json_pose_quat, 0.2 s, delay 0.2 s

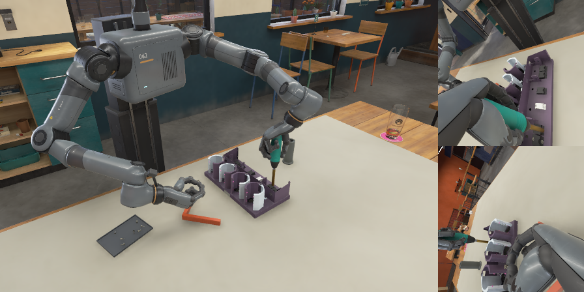R 459 -143 109, -12 99 -1, 85 10 -52, 0, tips 17 39 107, 24 51 109, 6 44 68, -13 42 60. L 603 101 165, 15 -3 -99, 86 50 11, 28, tips 17 -25 123, 26 -70 124, 6 -69 124, -14 -43 56. Base. Camera 1042 -695 731, -57 64 -51, 75 66 -1
{"right": {"position": [0.459, -0.143, 0.109], "rotation": [0.633, -0.598, -0.385, -0.308], "gripper": 0.000, "thumb": [0.017, 0.039, 0.107], "index": [0.024, 0.051, 0.109], "middle": [0.006, 0.044, 0.068], "ring": [-0.013, 0.042, 0.060]}, "left": {"position": [0.603, 0.101, 0.165], "rotation": [0.070, 0.501, 0.862, 0.025], "gripper": 0.028, "thumb": [0.017, -0.025, 0.123], "index": [0.026, -0.070, 0.124], "middle": [0.006, -0.069, 0.124], "ring": [-0.014, -0.043, 0.056]}, "base": [0.000, 0.000, 0.000]}

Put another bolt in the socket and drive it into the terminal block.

{"right": {"position": [0.463, -0.127, 0.105], "rotation": [0.642, -0.592, -0.339, -0.350], "thumb": [0.019, 0.041, 0.106], "index": [0.024, 0.049, 0.107]}, "left": {"position": [0.603, 0.102, 0.160], "rotation": [0.069, 0.501, 0.862, 0.024], "gripper": 0.012, "thumb": [0.019, -0.052, 0.114], "index": [0.026, -0.057, 0.121], "middle": [0.005, -0.058, 0.120], "ring": [-0.013, -0.042, 0.057]}}
